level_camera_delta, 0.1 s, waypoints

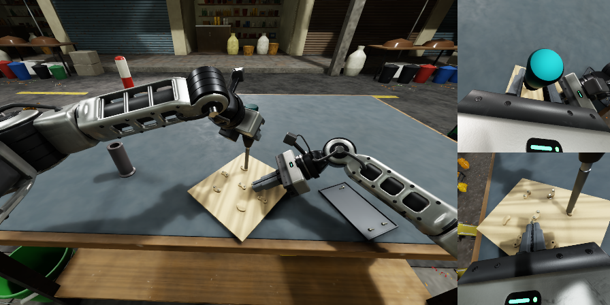R 78 357 320, -82 57 4, 5 0 100, 2. L 57 239 400, 44 70 56, 79 0 -61, 34. Base. Camera 379, 0 60 80, 100 0 0

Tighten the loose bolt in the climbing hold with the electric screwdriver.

R500505500499500499503 L500506502499499500466 B500500500
